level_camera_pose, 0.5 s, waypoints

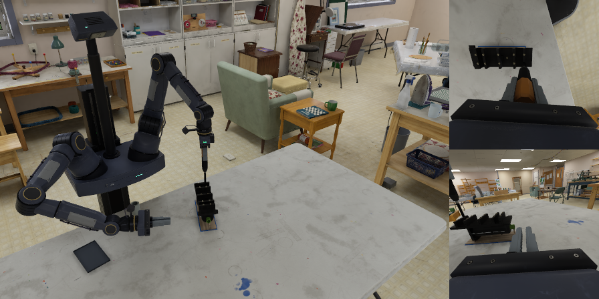R -229 953 1063, 98 6 19, 19 1 -98, 7. L -86 813 1361, 0 100 1, -10 -1 99, 28. Base. Camera 1081, 1 50 87, 100 -1 0
R443738516598506519519501402007 L479703590500600501490499599028 B500500500

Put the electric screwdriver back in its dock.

R436736514597515519521490403015 L477701590500600500490500599000
